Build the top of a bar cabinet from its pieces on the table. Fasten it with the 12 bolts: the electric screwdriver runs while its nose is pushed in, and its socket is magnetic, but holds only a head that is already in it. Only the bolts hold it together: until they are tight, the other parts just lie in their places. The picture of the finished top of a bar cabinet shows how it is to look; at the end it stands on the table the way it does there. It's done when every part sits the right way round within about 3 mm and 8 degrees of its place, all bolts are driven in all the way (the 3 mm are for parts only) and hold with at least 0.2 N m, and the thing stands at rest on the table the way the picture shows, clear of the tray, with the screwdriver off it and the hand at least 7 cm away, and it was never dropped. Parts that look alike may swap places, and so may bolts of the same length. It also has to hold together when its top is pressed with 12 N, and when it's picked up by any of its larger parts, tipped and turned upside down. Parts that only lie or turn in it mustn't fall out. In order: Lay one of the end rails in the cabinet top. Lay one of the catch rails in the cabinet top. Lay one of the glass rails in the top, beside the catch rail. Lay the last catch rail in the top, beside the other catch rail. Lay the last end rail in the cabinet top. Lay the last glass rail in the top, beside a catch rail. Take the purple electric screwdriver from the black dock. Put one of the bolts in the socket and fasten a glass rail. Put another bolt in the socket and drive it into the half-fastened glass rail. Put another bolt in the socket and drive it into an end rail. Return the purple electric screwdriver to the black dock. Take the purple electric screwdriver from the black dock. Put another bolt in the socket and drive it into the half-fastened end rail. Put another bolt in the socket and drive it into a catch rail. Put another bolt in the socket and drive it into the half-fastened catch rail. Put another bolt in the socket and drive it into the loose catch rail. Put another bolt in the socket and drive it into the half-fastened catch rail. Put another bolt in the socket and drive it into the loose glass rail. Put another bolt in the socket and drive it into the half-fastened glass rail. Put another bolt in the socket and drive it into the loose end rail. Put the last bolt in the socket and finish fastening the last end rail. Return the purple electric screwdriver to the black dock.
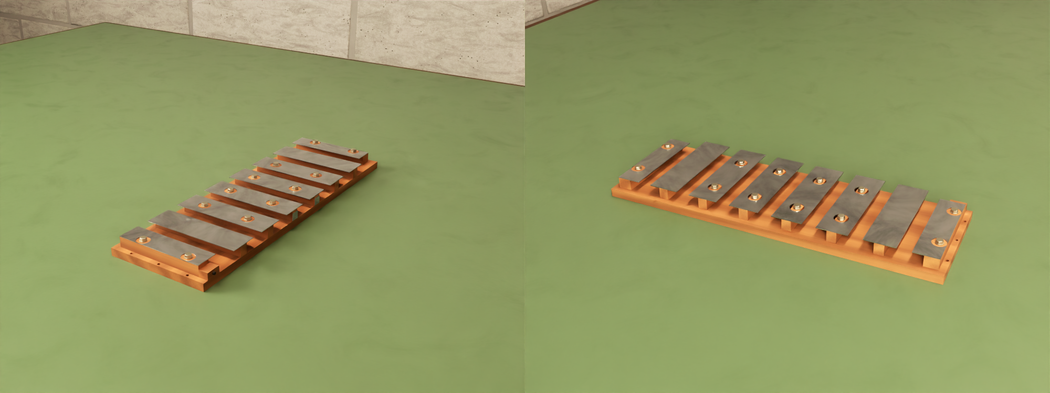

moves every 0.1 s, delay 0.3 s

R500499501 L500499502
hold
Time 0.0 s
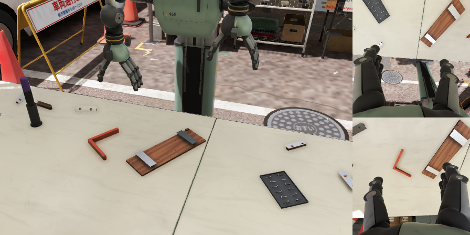C533 R448638513500600500596500471126t500425645i523574647m500574647r477574647e410556576 L544608496500600500404500529126t500576645i523426647m500426647r477426647e597533548

L500499501
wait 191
R500497502 L500497502
R500490502e501492499 L500490502e497491498
R499481502e501482499 L499481501e497482498
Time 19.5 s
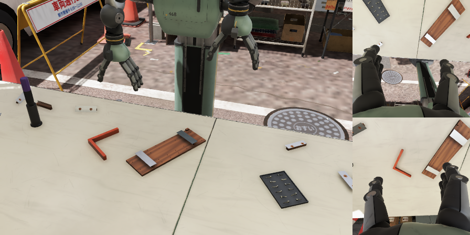C533 R448638513500600500596500471126t500425645i523574647m500574647r477574647e410556575 L544608496500600500404500529126t500576645i523426647m500426647r477426647e597533548

R500476502e501477498 L499475502e497476497
R500475502e502476498 L500475502e498475498
R500476501e502477498 L500476501e498476498
R500482501 L500482501e498482497
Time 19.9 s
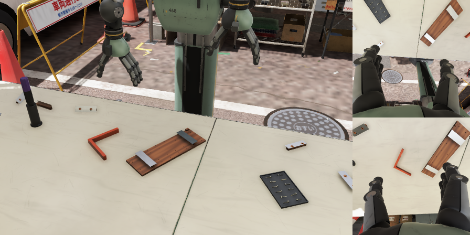C533 R447630513500600500596500471126t500425645i523574647m500574647r477574647e410549576 L544601496500600500404500529126t500576645i523426647m500426647r477426647e597526548

R500490501 L500490501
hold
hold
hold
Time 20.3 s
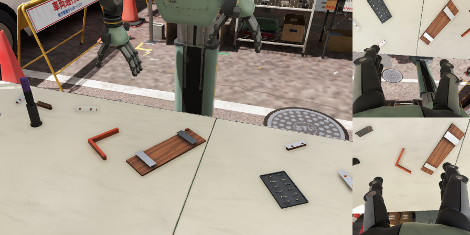C533 R448623513500600500596500471126t500425645i523574647m500574647r477574647e410541576 L544593496500600500404500529126t500576645i523426647m500426647r477426647e597518548

hold
hold
hold
hold
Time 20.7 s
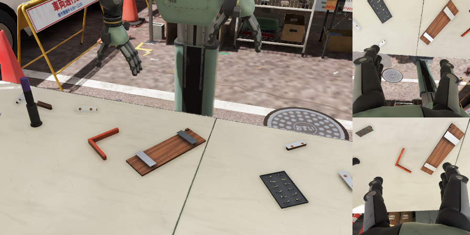C533 R448623513500600500596500471126t500425645i523574647m500574647r477574647e410542576 L544593495500600500404500529126t500576645i523426647m500426647r477426647e597518548

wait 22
Li500497499r500497499
Li500488494r500488494
Li500486493r500486493
Li500481489r500481489
Li500486491r500486491
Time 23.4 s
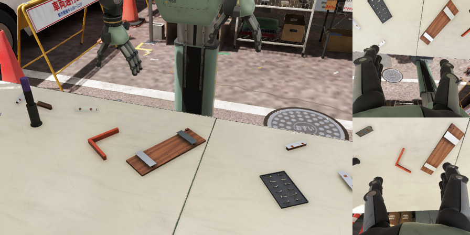C533 R448623513500600500596500471126t500425645i523574647m500574647r477574647e410542576 L544593496500600500404500529126t500576645i523424646m500426647r477424646e597518548

Li500487491r500487491
Li500491493r500491493
hold
hold
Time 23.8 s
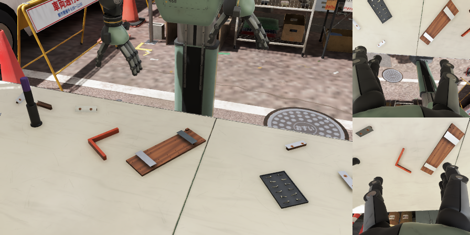C533 R448623513500600500596500471126t500425645i523574647m500574647r477574647e410542576 L544593496500600500404500529126t500576645i523403634m500426647r477403634e597518548

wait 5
L503503500500499500500
L508510497500498501500
L514519493500496502500
L520527490500494503500e519524489
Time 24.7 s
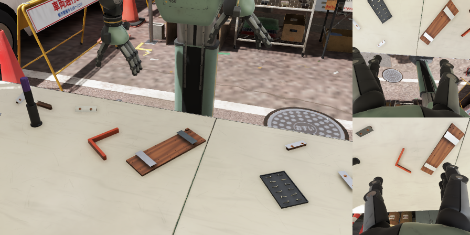C533 R448623513500600500596500471126t500425645i523574647m500574647r477574647e410542576 L544593496500600500404500529126t500576645i523397629m500426647r477397629e597518548

L527536488501493504500
L533543488501491503500e528536491
L539549491500489503500
L544554494500487502500e534543501
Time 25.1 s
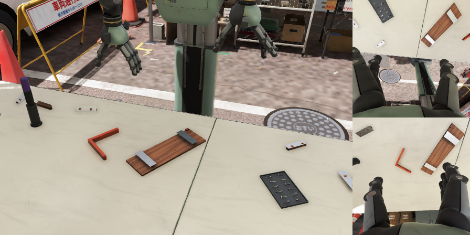C533 R447623513500600500596500471126t500425645i523574647m500574647r477574647e410541576 L550601492497600501403497523126t500576645i523397629m500426647r477397629e603525545

L550558499500485501500
L553557504500484500500e534543511
L554555510500484499500
L555553515500485498500e530536519
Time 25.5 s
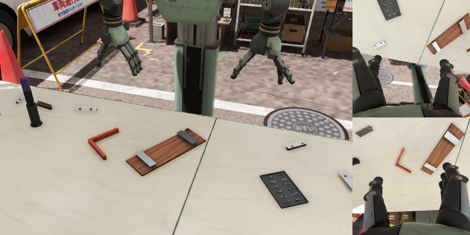C533 R448623513500600500596500471126t500425645i523574647m500574647r477574647e410541576 L567623488493600501401493507126t500576645i523397629m500426647r477397629e618542544

L553547519500486496500
L549540521500486496500
L543534522500488496500e519522521
L535525520500491496500
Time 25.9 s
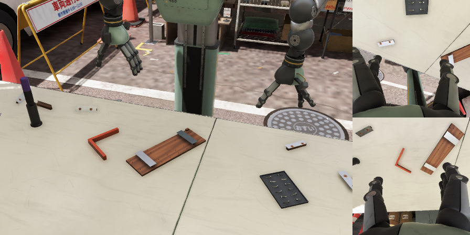C533 R448623513500600500596500471126t500425645i523574647m500574647r477574647e410541576 L591649492493600501402494483126t500576645i523397629m500426647r477397629e633559552

L526517516500493496500
L514509509500496498500
L505503504500498499500
hold
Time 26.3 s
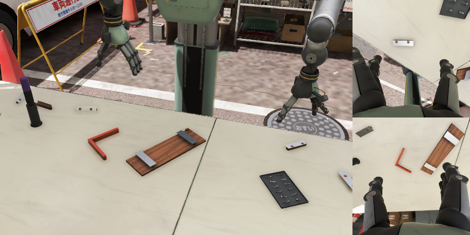C533 R448623513500600500596500471126t500425645i523574647m500574647r477574647e410541576 L612665501500600501407500464126t500576645i523397629m500426647r477397629e643569564

hold
hold
hold
hold
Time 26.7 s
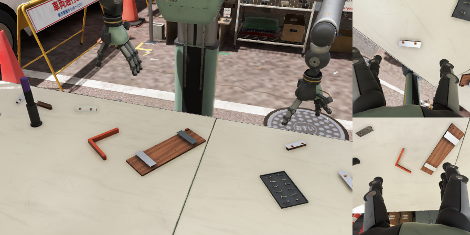C533 R448623513500600500596500471126t500425645i523574647m500574647r477574647e410541576 L614667503501600501408501462126t500576645i523397629m500426647r477397629e643570564

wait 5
Lt500499500m500501500
L500504502t500496500m500505500
L500510502t500492500m500508500
L500519502t500490500m500510500
L499526502t500489500m500510500
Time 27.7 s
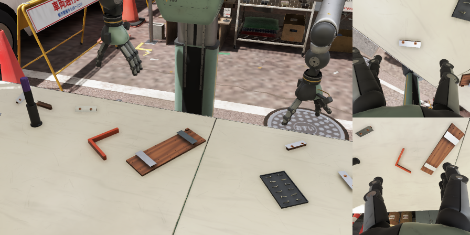C533 R448623513500600500596500471126t500425645i523574647m500574647r477574647e410541576 L614668503501600501408501462126t500574645i523397629m500428647r477397629e643570564

L499529502499501500500t500497501m500503501
L499530502t500492502i500502502m500515502r500502502e495511492
L500524502t500482502i500505504m500532501r500505504
L500515502t500471501i500508506m500545496r500508506
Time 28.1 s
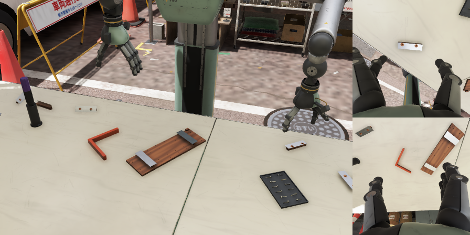C533 R448623513500600500596500471126t500425645i523574647m500574647r477574647e410541576 L614679503501600501407501462107t500563646i523397629m500439647r477397629e641572562

L499506501t500473498i500506505m500535493r500506505
L499502502t500509497i500495496m500476498r500495496
Lt500519497m500462501
Lt500520498
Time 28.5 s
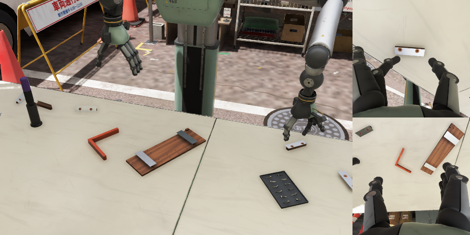C533 R448623513500600500596500471126t500425645i523574647m500574647r477574647e410542576 L615687503501600501407501462043t500541648i523404635m500480645r477404635e640575560

L500498501
hold
Lm500498500
hold
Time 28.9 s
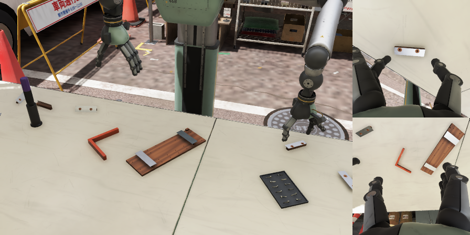C533 R448623513500600500596500471126t500425645i523574647m500574647r477574647e410542576 L615687503501600500407501462097t500558645i523398630m500444647r477398630e640575560

hold
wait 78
L500501501
L501505500
L502510499
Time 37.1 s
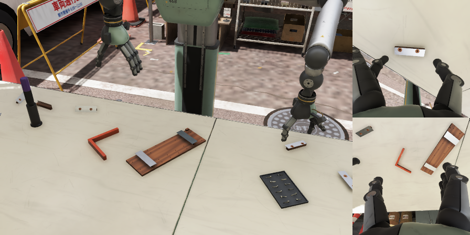C533 R448623513500600500596500471126t500425645i523574647m500574647r477574647e410542576 L615687503501600500407501462101t500560645i523398629m500442647r477398629e640575560

L504513499
L504515500
L502515501
L501511501
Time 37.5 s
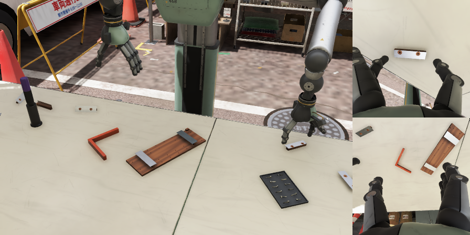C533 R448623513500600500596500471126t500425645i523574647m500574647r477574647e410542576 L616691503501600501407501462101t500560645i523398629m500442647r477398629e639576559

L500506502
L499502501
hold
hold
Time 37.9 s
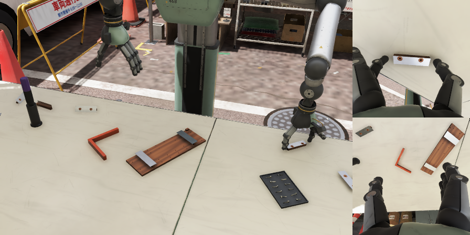C533 R448623513500600500596500471126t500425645i523574647m500574647r477574647e410542576 L617697502501600500407501462101t500560645i523398629m500442647r477398629e638578556

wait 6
L500500502
L500502502
L499503501
L499503500
hold
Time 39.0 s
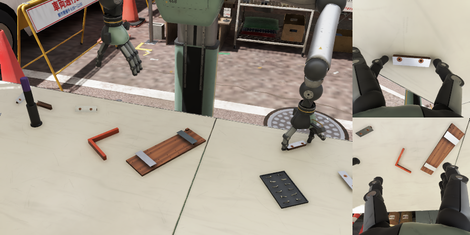C533 R448623513500600500596500471126t500425645i523574647m500574647r477574647e410542576 L617698503501600500407501462101t500560645i523398629m500442647r477398629e637578556

L500498501
hold
L499499501
hold
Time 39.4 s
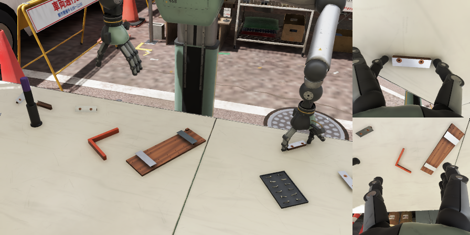C533 R448623513500600500596500471126t500425645i523574647m500574647r477574647e410542576 L617698503501600500407501462101t500560645i523398629m500442647r477398629e637578556

hold
hold
Lt500496500m500504500
L500500501
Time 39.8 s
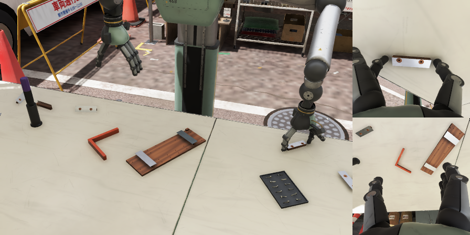C533 R448623513500600500596500471126t500425645i523574647m500574647r477574647e410542576 L616698503501600500407501462101t500560645i523398629m500442647r477398629e637578556

Lt500492501i500502502m500510501r500502502
Lt500488501i500506505m500515501r500506505
Lt500486501i500508506m500518501r500508506
Lt500487500i500507506m500516500r500507506
Lt500488499i500506505m500514499r500506505
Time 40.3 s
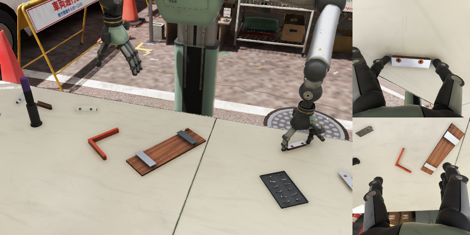C533 R448623513500600500596500471126t500425645i523574647m500574647r477574647e410542576 L616698502501600500407501462093t500557645i523399630m500446647r477399630e637578556

Lt500488499i500507504m500515499r500507504
Lt500487500m500516499
Lt500487500i500503502m500517499r500503502
L500499501
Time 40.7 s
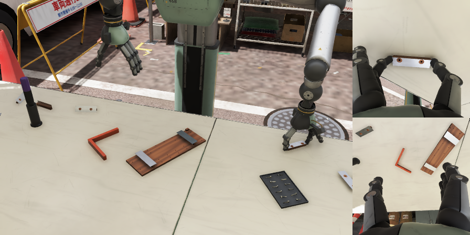C533 R448623513500600500596500471126t500425645i523574647m500574647r477574647e410542576 L617698503501600500407501462082t500552645i523407637m500452647r477407637e637578556

L500496501
L499491501
L498487501
L498486502
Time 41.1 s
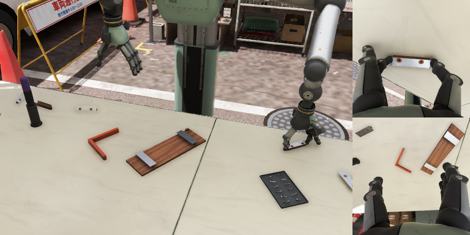C533 R448623513500600500596500471126t500425645i523574647m500574647r477574647e410542576 L617698503501600500407501462082t500551645i523414642m500452647r477414642e637578556

L498486502
L499489501
L500495501
L500498501
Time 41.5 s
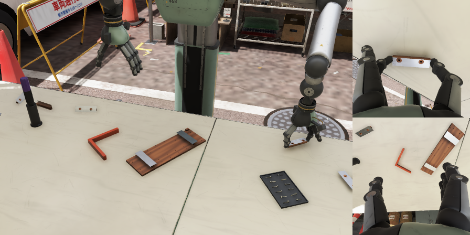C533 R448623513500600500596500471126t500425645i523574647m500574647r477574647e410542576 L616693503501600500407501462082t500551645i523414642m500452647r477414642e639577558

hold
hold
hold
hold
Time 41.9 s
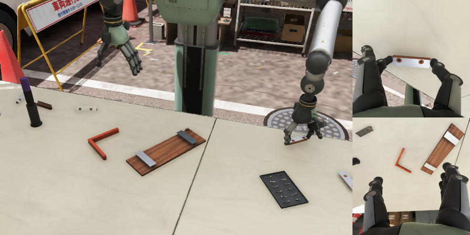C533 R448623513500600500596500471126t500425645i523574647m500574647r477574647e410542576 L616691503501600500407501462082t500551645i523414642m500452647r477414642e639576559

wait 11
L499497501
L499493501
L498487501500499500500
L493482502500496500500
L485481503500492500500
L474482504500487500500
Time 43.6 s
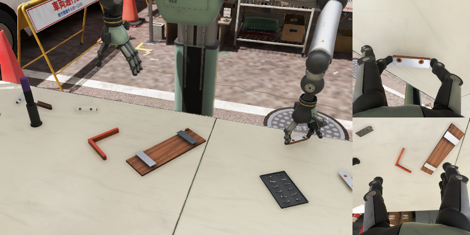C533 R448623513500600500596500471126t500425645i523574647m500574647r477574647e410542576 L616690503501600500407501462082t500551645i523413642m500452647r477413642e640576559

L466486506501482500500
L459491508501477500500
L454496511501474500500
L453498512501473500500
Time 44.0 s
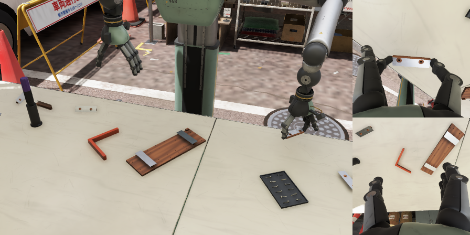C533 R448623513500600500596500471126t500425645i523574647m500574647r477574647e410542576 L608682503501600500414501448082t500551645i523413642m500452647r477413642e639574559

L453498512501473500500
L450499512501473500500
L450500510501473500500e474502475
L451501508501473500500
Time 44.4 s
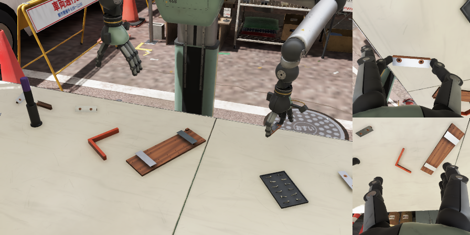C533 R448623513500600500596500471126t500425645i523574647m500574647r477574647e410542576 L591681507501600502437502423082t500551645i523413642m500452647r477413642e635575553

L451501508501473500500
L452500510501473500500
L453498510501473500500e468504479
L452498511501473500500
